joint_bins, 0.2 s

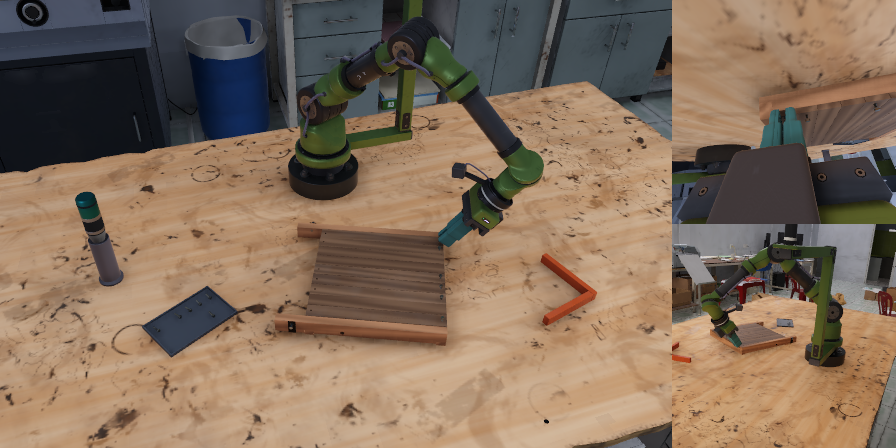R joints -27 45 14 90 -54 96 -44, 333 168 45, -23 -52 -82, 92 -40 0, 6. Camera 1163 -335 857, -74 23 -64, 30 95 0

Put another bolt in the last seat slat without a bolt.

128 129 128 128 128 127 129 0
